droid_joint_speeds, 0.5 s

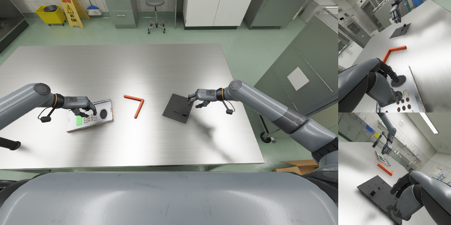R joints 20 58 -37 102 112 -44 -67, 507 -139 64, 10 38 -92, 22 89 39, 28, tips 17 24 124, 25 69 125, 6 69 125, -13 41 66. L joints -6 81 -14 103 110 -51 -62, 447 415 70, 0 0 -100, -52 86 0, 11, tips 17 -27 124, 25 -66 125, 6 -44 75, -13 -40 66. Torso joints 672. Base. Head 0 60. Camera 117 0 650, 50 0 -87, 0 -100 0

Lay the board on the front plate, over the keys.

[0.01, 0.04, 0.01, 0.05, -0.02, 0.00, 0.07, 0.71, 0.000, 0.000, 0.000, 0.000, 0.000, 0.000, 0.000, 0.000, 0.000, 0.000, 0.000, 0.000, 0.00, 0.00, 0.00, 0.00, 0.00, 0.00, 0.00, 0.89, 0.000, 0.000, 0.000, 0.000, 0.000, 0.000, 0.000, 0.000, 0.000, 0.000, 0.000, 0.000, 0.000, 0.000, 0.000, 0.000, 0.00, 0.00]
